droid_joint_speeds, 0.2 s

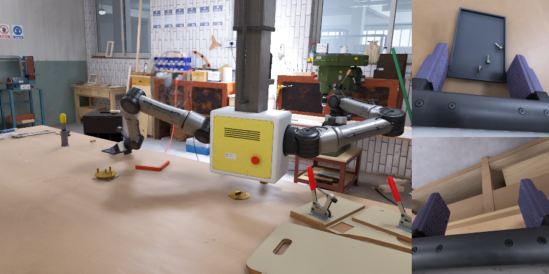R joints 108 53 -93 109 109 -98 77, 468 -263 171, -8 3 -100, -34 -94 0, 93. L joints 40 121 -95 102 9 -47 -42, 118 861 22, 12 90 -43, 99 -13 0, 78. Torso joints 122. Base. Camera -1393 -565 557, 85 48 -22, 49 -87 1

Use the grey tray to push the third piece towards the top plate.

[0.00, 0.00, 0.00, 0.00, 0.00, 0.00, 0.00, 0.01, -0.03, -0.06, 0.03, -0.19, 0.04, 0.13, -0.03, 0.28, 0.000, 0.000, 0.000, 0.00]
